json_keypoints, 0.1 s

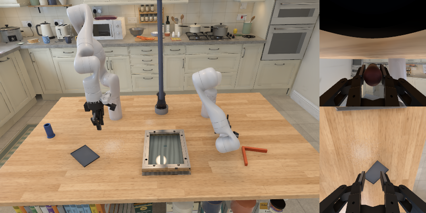R 429 -321 211, 0 0 -100, 100 -4 0, 36. L 300 389 38, -85 31 -43, -35 -94 0, 34. Camera 1246 -21 798, -86 1 -52, 2 100 -2
{"right": {"points": [429.5, -320.9, 330.7, 401.3, -319.9, 210.7, 457.2, -322.4, 210.6]}, "left": {"points": [401.6, 351.5, 89.8, 290.7, 363.5, 37.9, 309.5, 414.3, 37.8]}}

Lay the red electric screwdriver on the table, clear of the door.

{"right": {"points": [429.5, -320.9, 330.7, 401.3, -319.8, 210.7, 457.3, -322.3, 210.6]}, "left": {"points": [402.0, 351.4, 86.0, 296.6, 379.3, 34.7, 303.7, 398.5, 34.7]}}
